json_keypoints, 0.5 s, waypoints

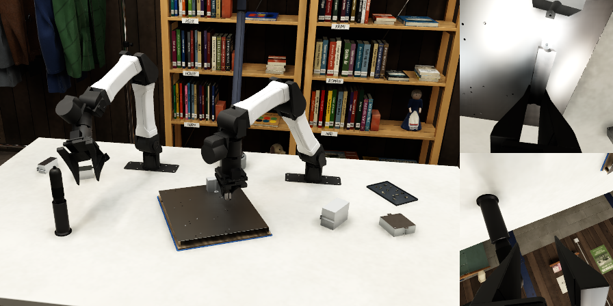R 472 -364 146, 77 26 -58, -14 96 23, 56. L 357 25 80, 0 0 -100, -43 90 0, 19. Camera 1689 208 791, -91 -12 -40, -14 99 2
{"right": {"points": [379.9, -395.3, 216.0, 478.0, -401.2, 137.2, 467.0, -327.7, 155.0]}, "left": {"points": [357.2, 25.2, 200.1, 349.0, 42.7, 80.0, 366.0, 7.1, 80.1]}}

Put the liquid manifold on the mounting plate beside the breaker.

{"right": {"points": [352.5, -443.7, 210.2, 425.2, -467.2, 110.1, 437.4, -394.7, 131.0]}, "left": {"points": [357.9, 25.1, 175.9, 351.6, 38.7, 56.0, 364.2, 12.1, 55.9]}}
